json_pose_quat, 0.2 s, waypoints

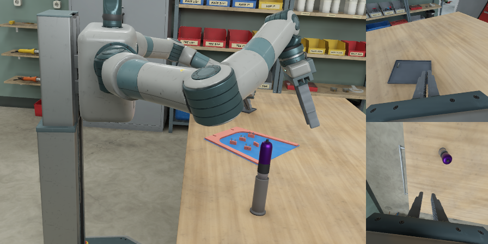R 586 -418 312, 40 -14 -90, 19 98 -6, 27. L 749 624 31, 48 53 -70, 81 -57 12, 6. Base. Camera 103 -1354 632, 14 93 -33, 99 -13 6
{"right": {"position": [0.586, -0.418, 0.312], "rotation": [0.212, 0.085, 0.972, -0.052], "gripper": 0.027}, "left": {"position": [0.749, 0.624, 0.031], "rotation": [0.126, -0.808, -0.445, -0.366], "gripper": 0.006}, "base": [0.000, 0.000, 0.000]}

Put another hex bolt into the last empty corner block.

{"right": {"position": [0.585, -0.418, 0.312], "gripper": 0.028}, "left": {"position": [0.745, 0.611, 0.064], "rotation": [0.126, -0.807, -0.450, -0.362], "gripper": 0.000}, "base": [0.000, 0.000, 0.001]}
